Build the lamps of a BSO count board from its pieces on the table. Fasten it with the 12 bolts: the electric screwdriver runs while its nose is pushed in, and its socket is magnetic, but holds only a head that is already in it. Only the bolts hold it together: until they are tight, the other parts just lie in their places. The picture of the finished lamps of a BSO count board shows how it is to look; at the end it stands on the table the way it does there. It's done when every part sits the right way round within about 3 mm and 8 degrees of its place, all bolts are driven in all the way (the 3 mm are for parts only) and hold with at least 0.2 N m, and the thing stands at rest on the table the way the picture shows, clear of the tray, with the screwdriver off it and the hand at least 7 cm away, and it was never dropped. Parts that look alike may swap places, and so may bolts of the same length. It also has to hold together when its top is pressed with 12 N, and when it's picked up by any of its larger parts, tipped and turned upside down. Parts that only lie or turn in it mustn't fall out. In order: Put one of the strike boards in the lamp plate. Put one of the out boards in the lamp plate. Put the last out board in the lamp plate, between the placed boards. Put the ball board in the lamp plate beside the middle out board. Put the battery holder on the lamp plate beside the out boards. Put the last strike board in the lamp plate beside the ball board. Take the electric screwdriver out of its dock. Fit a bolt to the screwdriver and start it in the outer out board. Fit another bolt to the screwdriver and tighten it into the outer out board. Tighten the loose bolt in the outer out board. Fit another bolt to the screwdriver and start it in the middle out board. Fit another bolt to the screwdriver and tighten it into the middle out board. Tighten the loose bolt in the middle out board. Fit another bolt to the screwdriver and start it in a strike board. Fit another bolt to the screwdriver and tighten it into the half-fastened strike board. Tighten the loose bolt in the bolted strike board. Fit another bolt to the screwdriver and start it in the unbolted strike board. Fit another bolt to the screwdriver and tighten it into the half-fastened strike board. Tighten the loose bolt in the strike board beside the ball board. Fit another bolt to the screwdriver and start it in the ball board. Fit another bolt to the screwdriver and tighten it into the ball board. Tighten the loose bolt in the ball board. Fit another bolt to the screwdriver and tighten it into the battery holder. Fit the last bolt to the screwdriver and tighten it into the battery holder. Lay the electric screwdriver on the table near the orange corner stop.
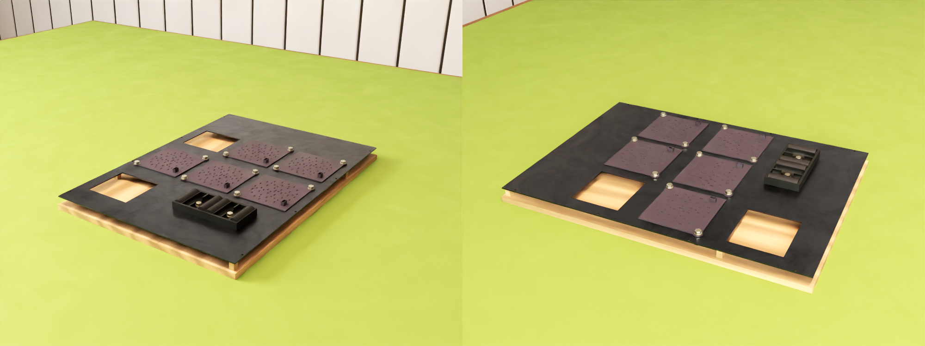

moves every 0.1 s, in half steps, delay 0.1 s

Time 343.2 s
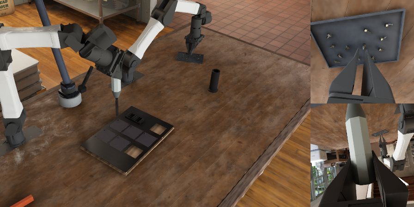C537 R469660505548561563423494564034 L553713648490599496413494550012

L495524505500490502500
L493526504500490502500
L493526502
L495520503500494502500
L496514501
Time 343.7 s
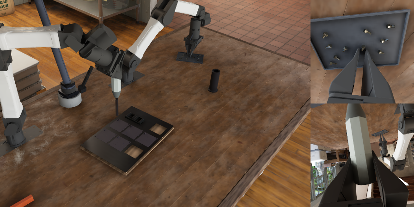C537 R469660505548561563423494564034 L553716649490599496411493546012

L496512501500496502500
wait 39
L496512501500498502497
hold
hold
hold
L496514501500498502506
hold
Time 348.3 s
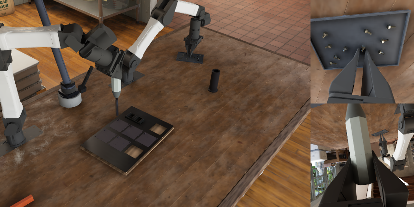C537 R469659505548561563423494564034 L552716649490599496411493545008

L498512500500496502497
hold
hold
hold
L498514500498498501497
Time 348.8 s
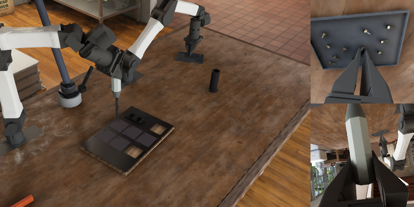C537 R469659505548561563423494564034 L552715649490599496411493545000

hold
hold
hold
hold
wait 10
L498512500500498502514
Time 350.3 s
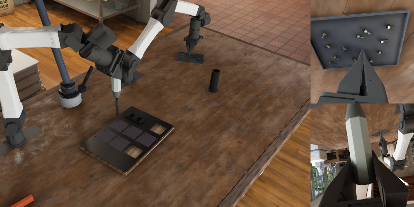C537 R469659505548561563423494564034 L553715649490599496411493545000

L500506500500500502511
L500502502
L500502502500498500500
L503498503
L503492503500500498500
L505484503
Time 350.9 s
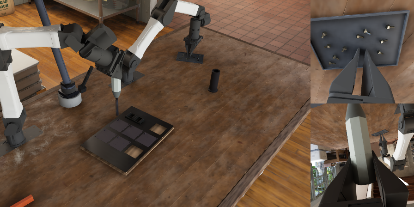C537 R469659505548561563423494564034 L552715649490599496411493545011

L505480503501500496500
L503478503
L503480503
L503480503
L503482503
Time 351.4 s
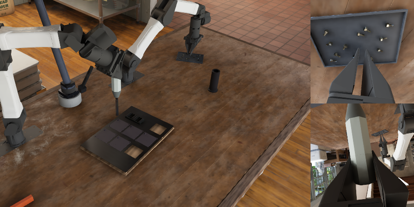C537 R469659505548561563423494564034 L553713649490599496411493545011

hold
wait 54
L503488503501498496500
L503486503501496496500
L501486504502494499500
L501480504502488499500
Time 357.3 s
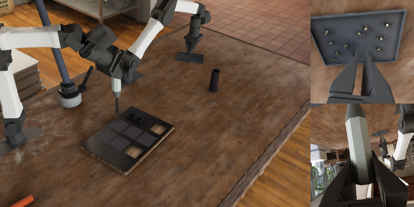C537 R469659505548561563423495564034 L552713649490599496410493544011

L500476506504480499500
L497480505504472499500
L495486505504466499500
L489488503504460501500
L484492504504456501500
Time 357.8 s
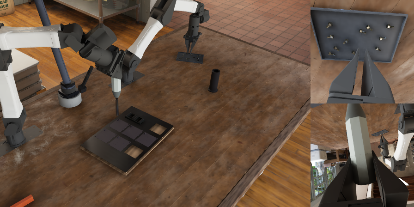C537 R469659505548561563423495564034 L552711649490599495404491526011

L484496506504452501500
L486500507506452500500
L488500507506450500500
L488498507506450500500
L488498507506450500500
